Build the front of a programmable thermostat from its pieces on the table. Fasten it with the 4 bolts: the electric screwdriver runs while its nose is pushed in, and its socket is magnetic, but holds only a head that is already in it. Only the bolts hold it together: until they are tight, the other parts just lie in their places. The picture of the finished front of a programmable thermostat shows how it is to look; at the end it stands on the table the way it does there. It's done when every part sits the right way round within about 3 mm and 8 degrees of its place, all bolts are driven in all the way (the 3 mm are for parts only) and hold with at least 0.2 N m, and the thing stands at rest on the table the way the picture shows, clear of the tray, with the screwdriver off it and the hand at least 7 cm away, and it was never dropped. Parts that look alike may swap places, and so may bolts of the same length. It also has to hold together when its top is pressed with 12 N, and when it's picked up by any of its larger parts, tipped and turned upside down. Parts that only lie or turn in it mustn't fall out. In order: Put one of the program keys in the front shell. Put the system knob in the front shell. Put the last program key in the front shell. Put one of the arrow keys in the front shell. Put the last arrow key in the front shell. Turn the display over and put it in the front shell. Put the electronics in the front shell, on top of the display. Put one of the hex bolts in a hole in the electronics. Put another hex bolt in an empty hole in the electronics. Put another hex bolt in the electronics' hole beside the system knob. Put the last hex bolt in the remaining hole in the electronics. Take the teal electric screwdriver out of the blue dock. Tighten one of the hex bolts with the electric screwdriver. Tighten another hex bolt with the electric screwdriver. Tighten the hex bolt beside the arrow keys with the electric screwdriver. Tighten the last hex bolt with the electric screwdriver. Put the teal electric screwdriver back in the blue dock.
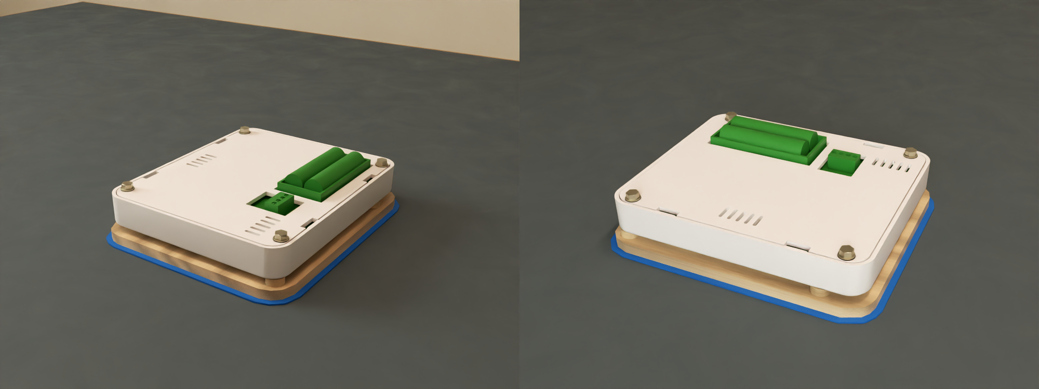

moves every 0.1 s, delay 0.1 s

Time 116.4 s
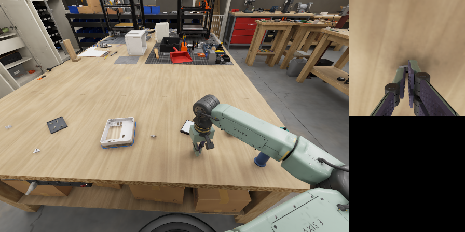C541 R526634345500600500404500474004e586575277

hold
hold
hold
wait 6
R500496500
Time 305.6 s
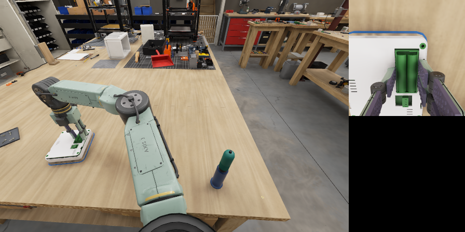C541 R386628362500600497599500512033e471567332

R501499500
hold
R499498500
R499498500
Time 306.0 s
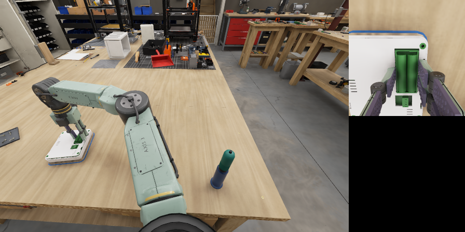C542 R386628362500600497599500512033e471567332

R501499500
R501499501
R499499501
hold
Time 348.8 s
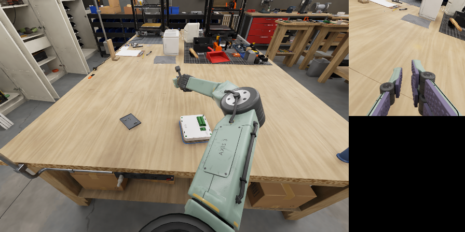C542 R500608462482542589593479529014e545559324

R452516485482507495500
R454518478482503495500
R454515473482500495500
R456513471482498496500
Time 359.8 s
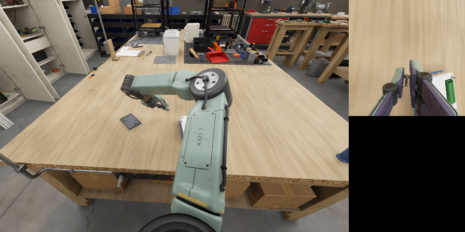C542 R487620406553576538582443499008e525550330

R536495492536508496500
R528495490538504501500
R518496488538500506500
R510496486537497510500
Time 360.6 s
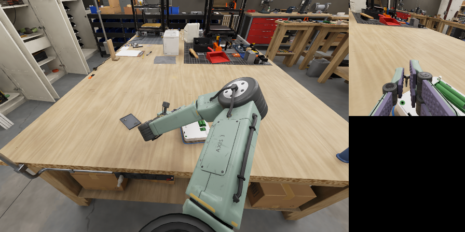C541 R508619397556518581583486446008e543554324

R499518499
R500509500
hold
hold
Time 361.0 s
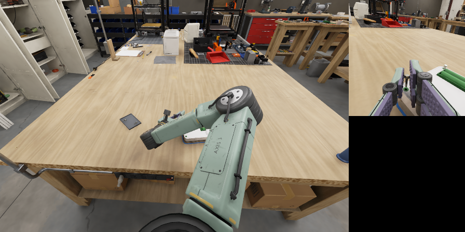C542 R508625396554516582584491446008e543559325

hold
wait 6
R500501500
R501503501501500500500
R501504501
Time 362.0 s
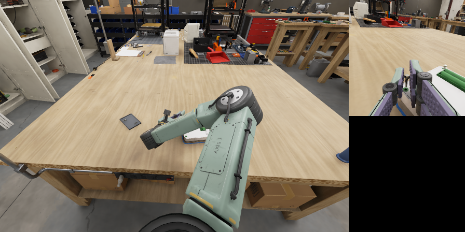C541 R508626396555516582584491446008e543559325

R501505501
R501505500
R500504500
R500504500e497499501
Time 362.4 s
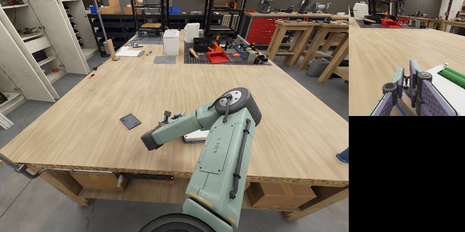C541 R509627397555515582584492446008e542561326

hold
R500504499
R500504499499500501500
R501504500
R500504500
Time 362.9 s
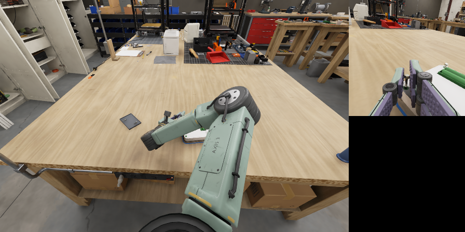C541 R509627397555515582584492446008e542560326

R499504500
hold
R500505500
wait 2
R500506500
hold
R500501501500500500500
R500501500499500500500
hold
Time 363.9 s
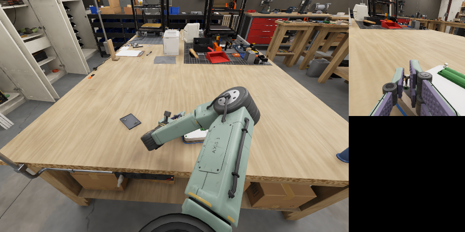C541 R509627397555514582584492446008e541560326

R500501500
hold
hold
hold
R500501499499500501500
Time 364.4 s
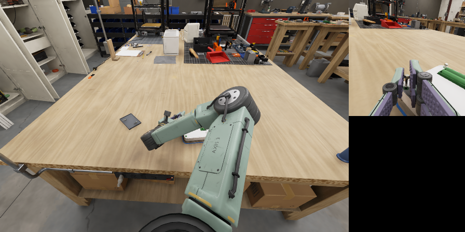C541 R509627397555515582584491446008e542560326

R500502498
R500502497
R500503498
R499503500
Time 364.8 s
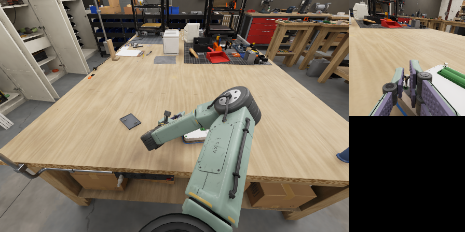C541 R509627396555515582584492446008e542560326

R499503499
R499502499
R500502499
hold
R500503499
hold
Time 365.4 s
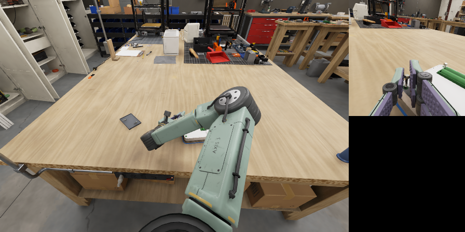C541 R509627396555515582584492446008e542560326

R499504499
hold
hold
hold
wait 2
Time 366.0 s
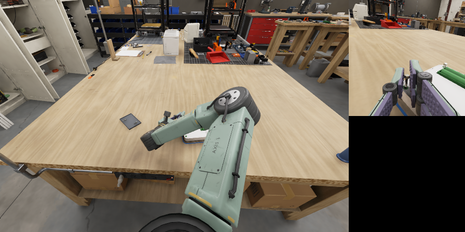C541 R509627396555514582584492446008e542560326

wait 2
R498503499
R498502499
R499502498
hold
R501501500
R500500501
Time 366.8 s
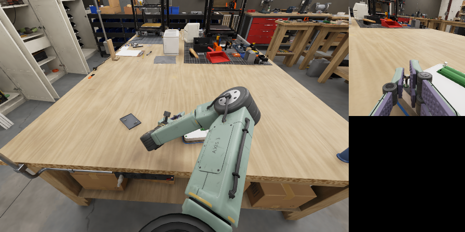C541 R508627396555515582584492446008e542560326

R500499500
R499500499
R500501499
hold
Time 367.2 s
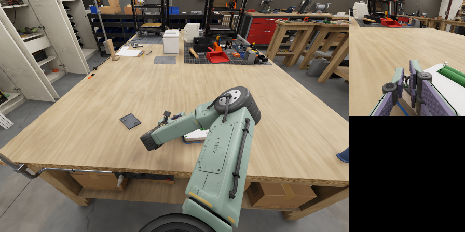C542 R508627396555516582584492446008e542560326

R500502500
hold
hold
hold
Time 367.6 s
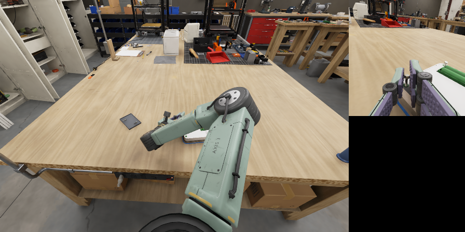C541 R508627396555515582584492446008e542561326

hold
hold
hold
R500501500500500500506
hold
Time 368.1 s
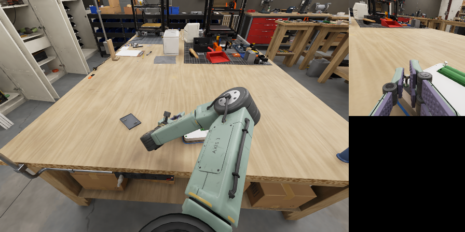C541 R508627396555515582584492446008e542561326

hold
R501501500
hold
hold
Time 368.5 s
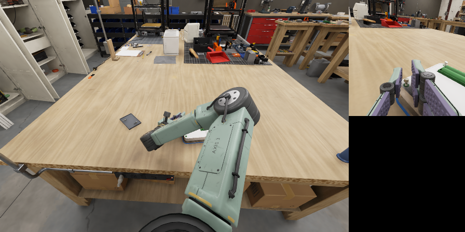C541 R508627396555515582584492446014e542561326

hold
hold
hold
hold
hold
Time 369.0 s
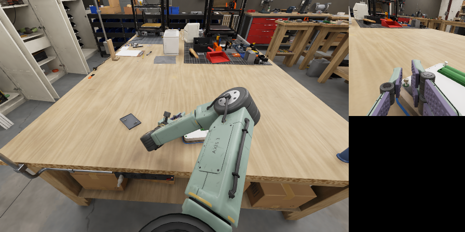C541 R508627396555515582584492446014e542561326

hold
hold
hold
hold
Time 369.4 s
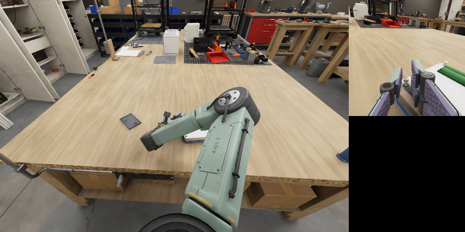C541 R508627396555515582584492446014e542561326

hold
hold
hold
hold
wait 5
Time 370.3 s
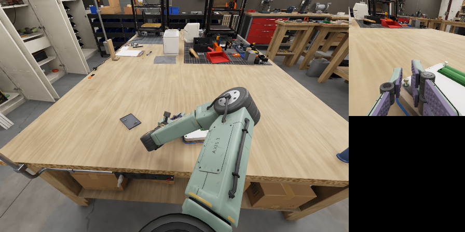C541 R508627396555515582584492446014e542561326

hold
hold
hold
hold
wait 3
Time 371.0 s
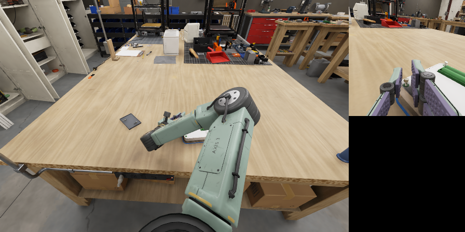C541 R508627396555515582584492446014e542561326

hold
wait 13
R500497500
R500486501499500501500
R499477506498504503500
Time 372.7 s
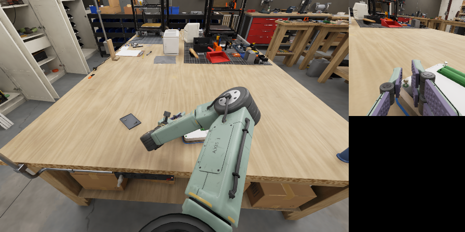C542 R508626396555516582584492446014e542560326

R496480516494514509500
R488489523489521515500
R477499521485524521500e469505516
R467504515484522525500e463503516
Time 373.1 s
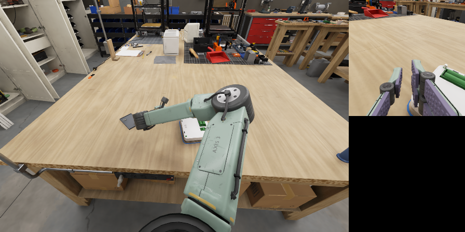C542 R505620403567534566571497429014e539559327

R456504509485520527500
R450505503486517527500e464507513
R449505500488514525500
R448502499490512524500
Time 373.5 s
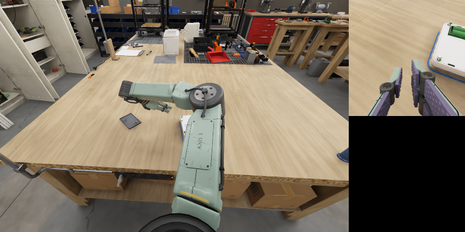C542 R486621406561571535548502412014e524562333

R449502496491511522500
R447502495493511522500
R447502495494510521500
R447503494494510520500
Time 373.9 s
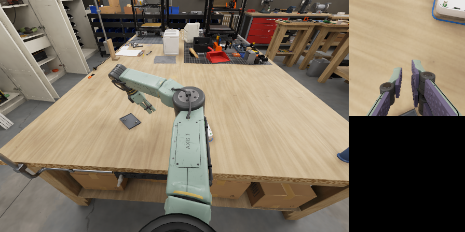C541 R464622404539591516531503405014e511566337

R447504493494510520500
R446504493495510519500
R450504494496510517500
R457506495496509515500
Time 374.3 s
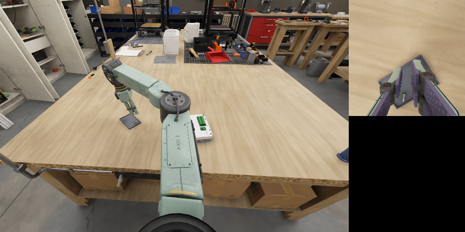C542 R441623401514599503516501401014e500571338

R472514498497506511500
R485520500499503506500
R495522501
R499518501
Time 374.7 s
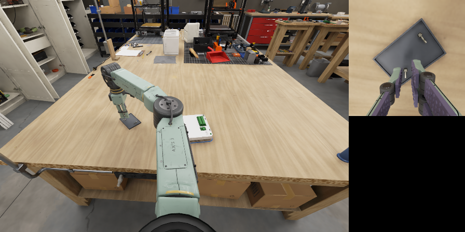C542 R430630400501600499507499400014e494576338

R500510501
hold
hold
hold
hold
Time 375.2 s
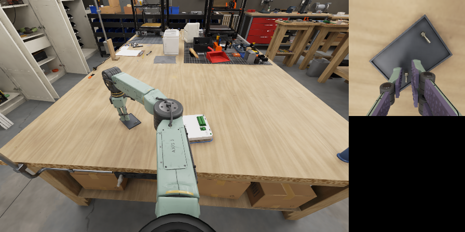C541 R430633401500600499508499400014e494578338

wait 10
R500501500
R501503500500500501500
R501505501
R501505501
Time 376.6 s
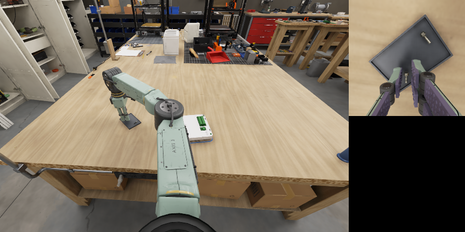C541 R430634401500600499508499400014e495578338

R500503500500501500500
R500501501500499500500
R500500503500494500500
R499500505500490500500
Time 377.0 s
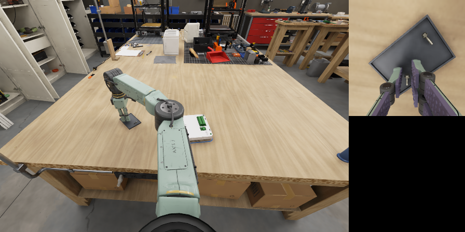C541 R430635401500600499509499400014e495579338

R499500505500489500500
R499500506500487500500
R498501505501484500500
R498501505501485500500
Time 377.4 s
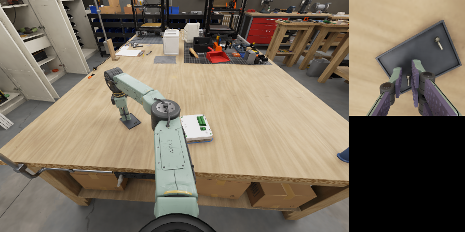C541 R430635403500600499524499403014e492579338

R499500503500492500500
R500500501500497500500
hold
R500500500
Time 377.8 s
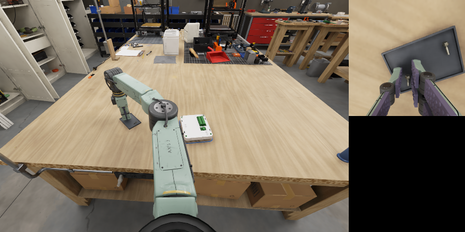C542 R429635405500600500538500407014e490579338

hold
hold
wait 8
R500501499500497500500
R499502499500495500500
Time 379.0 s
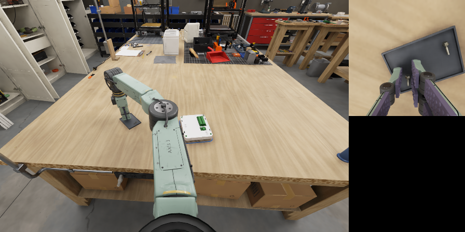C541 R429635405500600500537500407014e490579338

R499502499500496500500
R500503500
R501503500
R501504500
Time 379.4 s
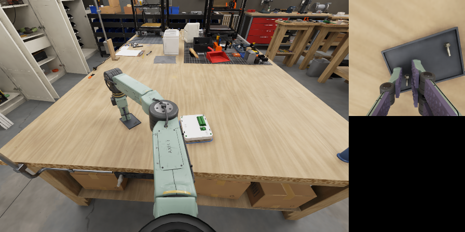C541 R429636404500600500542500409014e491579338

hold
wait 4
R500503500500500500493
R500502500
R501502501
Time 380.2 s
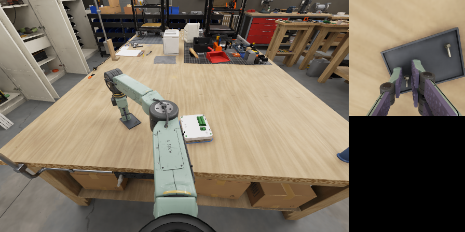C541 R429636404500600500542500409014e491579338

hold
hold
R500501500500500500497
hold
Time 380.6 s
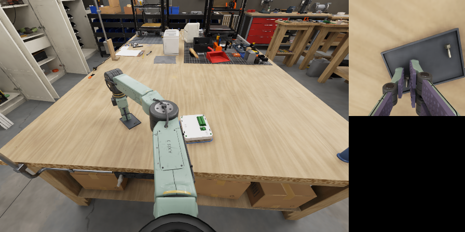C541 R429636404500600500542500409008e491579338

hold
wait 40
R500500500
R499491500
R500479500
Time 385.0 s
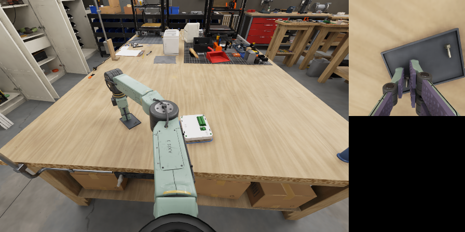C541 R429636404500600500542500409008e491579338

R508467500500499498500
R519463502501498495500
R533473505503498492500
R545488507504497488500
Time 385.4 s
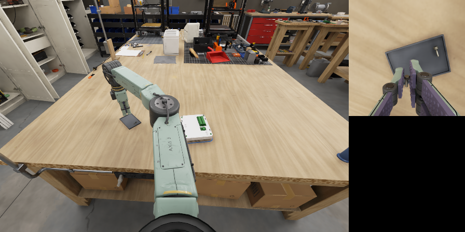C541 R433625405503600501543499410008e492573338

R552498506504496486500
R552499504504496486500
R552497503504496487500
R552496502504496487500
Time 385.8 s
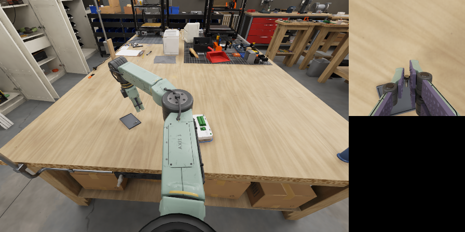C542 R453621407521598508548497412008e504569338

R553497501504497486500
R552498498504498486500
R552499496504498486500
R551498494505497486500
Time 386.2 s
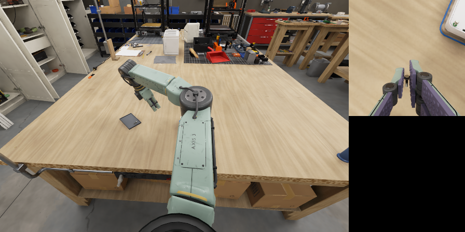C542 R476620407539591516551493414008e518565335

R550499491505497486500
R550498488505498486500
R550498486506498487500
R550497484506497487500
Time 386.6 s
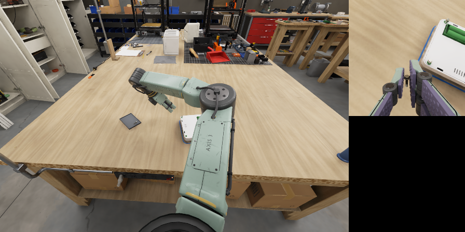C541 R497620404555580524553489416008e532560331

R550498479506497486500
R547497476507497486500
R544496473508497487500
R542496471508497488500
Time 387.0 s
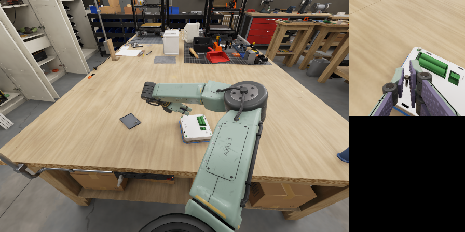C542 R518619395568564535555488417008e546554322

R540497467508497488500
R535497464509496489500
R531497461509495490500
R526497461509495491500
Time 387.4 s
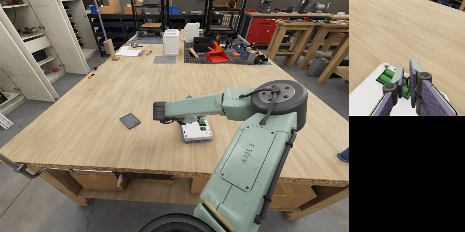C542 R535617382575547547558489419008e557547310

R518504469507496493500
R509514480505498496500
R504520491
R502520497
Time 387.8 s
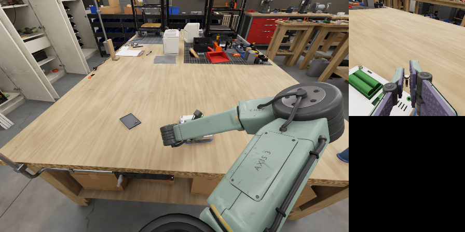C541 R543619369575534556562492422008e563545303

R501513500
hold
hold
hold
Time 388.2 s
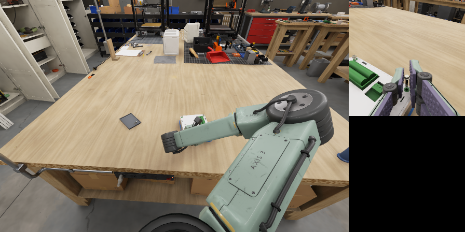C542 R544625368576533556562492422008e564550305

hold
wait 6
R499500499500499500500
R498501498
R499502498
